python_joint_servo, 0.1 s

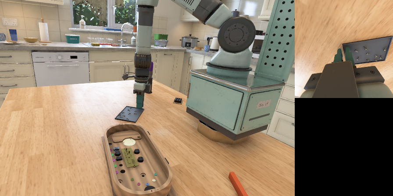R joints 50 53 -3 125 -122 -3 -69, 217 -319 23, 0 0 -100, 67 74 0, 14. Camera 606 414 370, -47 -81 -35, -87 48 7
arm.servo_j([0.878, 0.930, -0.055, 2.186, -2.126, -0.054, -1.198])
arm.gripper.move(0.014)

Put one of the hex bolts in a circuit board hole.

arm.servo_j([0.809, 0.875, -0.108, 2.220, -2.118, -0.099, -1.172])
arm.gripper.move(0.054)
